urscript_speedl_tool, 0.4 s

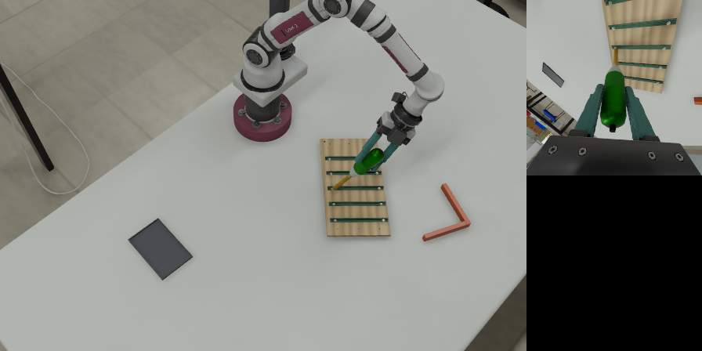R 259 1174 814, -46 86 -24, 88 41 -22, 35. Camera 1345, 0 83 55, 100 0 0

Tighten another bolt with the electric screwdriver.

speedl(in_tool([-0.023, -0.027, -0.017, -0.11, 0.00, 0.04]), a=5)
rq_move(255)
